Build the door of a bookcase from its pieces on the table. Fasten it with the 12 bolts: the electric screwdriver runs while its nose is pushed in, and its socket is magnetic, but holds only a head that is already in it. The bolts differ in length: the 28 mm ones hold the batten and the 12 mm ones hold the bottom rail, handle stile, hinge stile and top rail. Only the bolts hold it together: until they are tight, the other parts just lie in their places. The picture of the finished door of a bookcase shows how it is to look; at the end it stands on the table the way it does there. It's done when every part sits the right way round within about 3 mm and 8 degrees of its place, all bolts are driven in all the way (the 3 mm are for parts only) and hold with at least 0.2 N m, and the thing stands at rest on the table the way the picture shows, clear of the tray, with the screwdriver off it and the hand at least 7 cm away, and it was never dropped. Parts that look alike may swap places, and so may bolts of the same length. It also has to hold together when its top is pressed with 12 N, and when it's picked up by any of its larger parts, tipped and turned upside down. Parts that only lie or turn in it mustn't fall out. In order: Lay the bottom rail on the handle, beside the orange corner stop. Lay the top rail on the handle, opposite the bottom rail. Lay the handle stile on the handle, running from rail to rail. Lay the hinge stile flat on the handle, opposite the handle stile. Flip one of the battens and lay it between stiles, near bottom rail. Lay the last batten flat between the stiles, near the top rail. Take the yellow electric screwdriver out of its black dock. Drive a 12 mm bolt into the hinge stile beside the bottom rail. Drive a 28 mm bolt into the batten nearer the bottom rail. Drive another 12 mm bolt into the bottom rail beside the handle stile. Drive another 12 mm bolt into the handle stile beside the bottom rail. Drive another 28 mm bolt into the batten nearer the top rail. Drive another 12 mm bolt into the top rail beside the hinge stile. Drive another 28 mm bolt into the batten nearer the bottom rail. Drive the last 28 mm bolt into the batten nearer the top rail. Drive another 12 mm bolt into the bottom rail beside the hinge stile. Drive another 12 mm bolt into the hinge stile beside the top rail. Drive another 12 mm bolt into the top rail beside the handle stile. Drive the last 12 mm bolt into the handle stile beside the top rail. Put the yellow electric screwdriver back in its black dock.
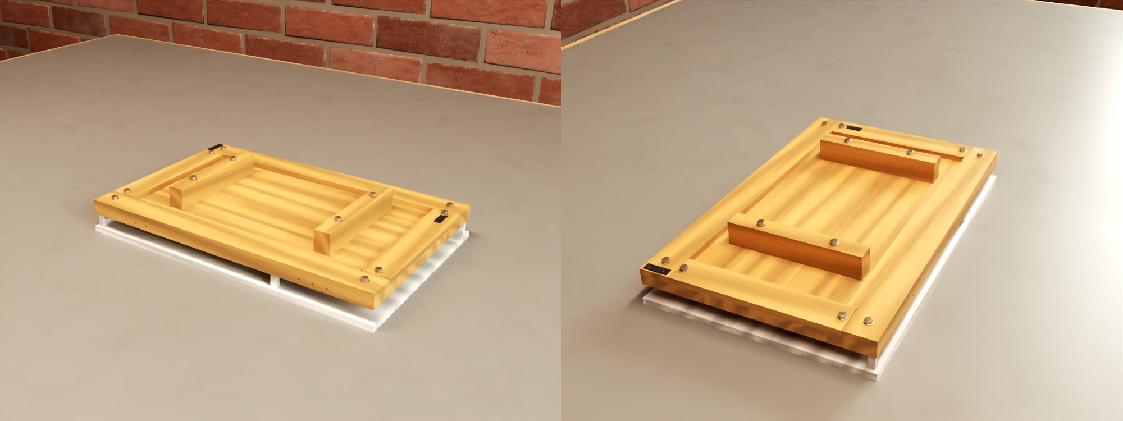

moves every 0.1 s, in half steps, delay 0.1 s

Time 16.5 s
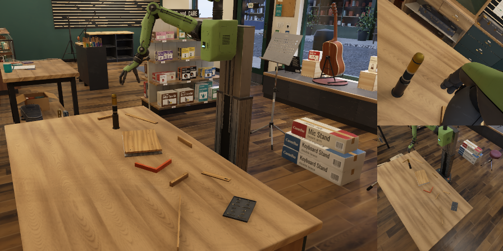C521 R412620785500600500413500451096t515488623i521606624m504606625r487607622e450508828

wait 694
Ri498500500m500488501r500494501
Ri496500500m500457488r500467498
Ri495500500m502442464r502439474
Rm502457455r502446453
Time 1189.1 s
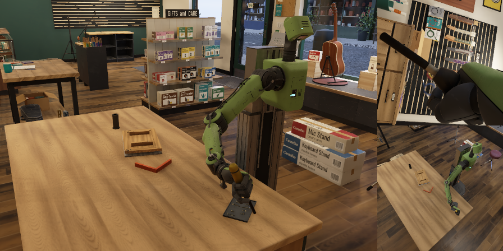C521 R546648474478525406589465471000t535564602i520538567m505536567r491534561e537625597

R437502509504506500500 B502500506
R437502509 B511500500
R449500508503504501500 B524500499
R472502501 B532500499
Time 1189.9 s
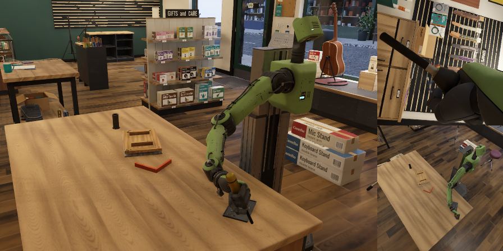C521 R541650462477527407589467468000t535564602i520538567m505536567r491534561e543621583

Rr499508494
hold
hold
hold
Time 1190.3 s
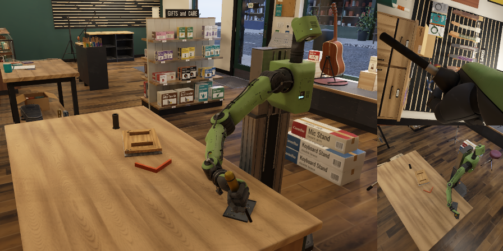C521 R540649464477527407589467468000t535564602i520538567m505536567r490534561e542621583

hold
hold
hold
hold
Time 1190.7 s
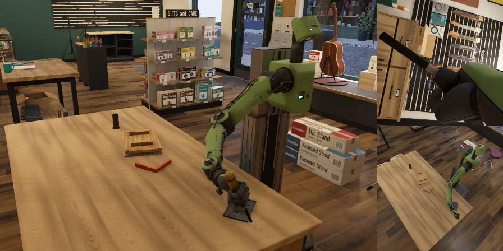C521 R540649464477527407589467468000t535564602i520538567m505536567r490534561e543621583

hold
hold
R501492502
R501480502e500482500
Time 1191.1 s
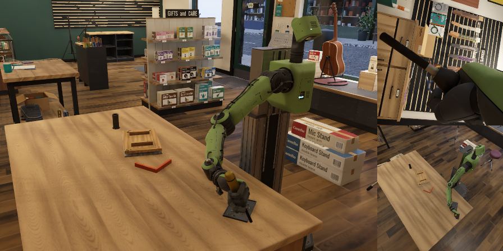C521 R540649464477527407589467468000t535564602i520538567m505536567r490534561e543621583

R501462502e500464500
R502446504e502450499
R502442504e500444500
R501440502e500440500
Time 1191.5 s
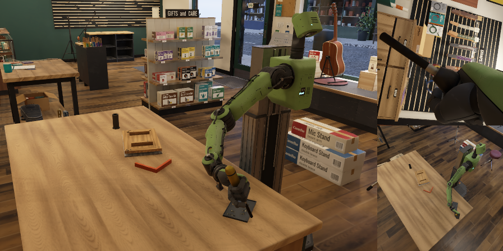C521 R540642464477527407589467468000t535564602i520538567m505536567r490534561e542614583

R501444502e503444501
R502454504e504452500
R502472504
Rr500507493
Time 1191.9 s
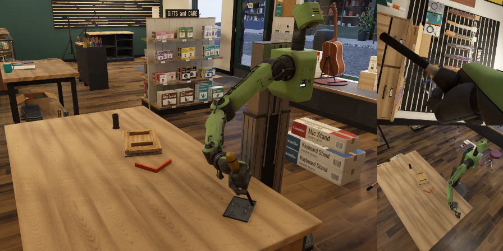C521 R540631464477527407589467468000t535564602i520538567m505536567r490534561e542604583

hold
hold
hold
hold
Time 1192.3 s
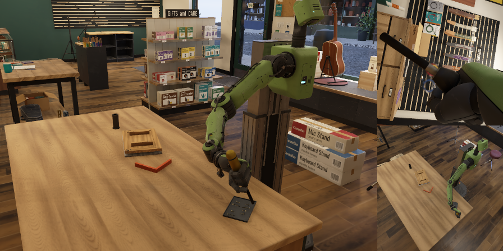C521 R540631464476527407589467468000t535564602i520538567m505536567r491534561e543602583

hold
R501498502502502499500
R496504502508506499500
R491510504516510496500r499508494
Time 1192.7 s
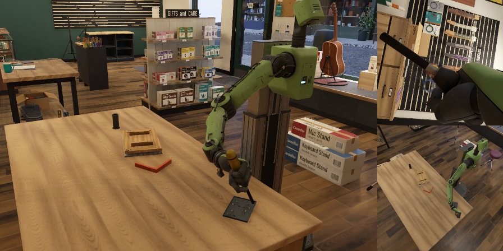C521 R540630464476527407589467468000t535564602i520538567m505536567r491534561e542602583

R486518508521516493500
R483522511523520493500
R482526514525524492500
R481526517525526492500
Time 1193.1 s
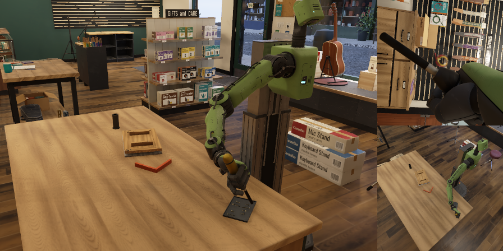C521 R537635465468540414583469454000t535564602i520538567m505536567r491534561e540600585

R479526524525528492500
R479528528524530490500
R481528532522532491500
R480530536520532490500
